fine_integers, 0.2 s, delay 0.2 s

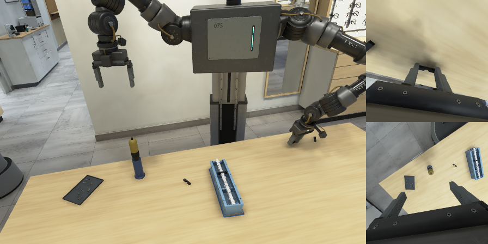R 388 -437 441, 0 0 -100, 1 100 0, 110. L 148 316 24, -23 -22 -95, 52 -85 7, 39. Base. Camera 1174 -75 744, -85 -13 -51, -12 99 -7
38842,-43713,44072,-114,-31411,-4,11000,14767,31579,2368,28489,7884,-4245,3879,0,0,0

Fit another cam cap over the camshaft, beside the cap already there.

38824,-43694,44077,-114,-31413,2,11000,14337,31610,2789,28006,2541,-1125,2884,0,1,0
